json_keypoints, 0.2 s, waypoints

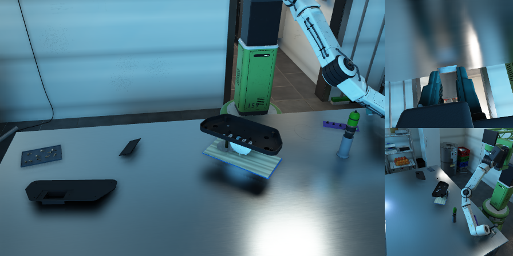R 475 388 25, -76 1 -65, -2 -100 0, 22. Base. Camera 1737 -635 844, -83 12 -55, 14 99 0
{"arm": {"points": [566.1, 386.8, 102.8, 474.9, 409.1, 25.3, 474.2, 367.5, 25.2]}, "base": [0.0, 0.0, 0.000]}

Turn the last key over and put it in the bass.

{"arm": {"points": [544.2, 387.5, 122.7, 471.2, 408.0, 27.7, 470.6, 369.3, 27.7]}}
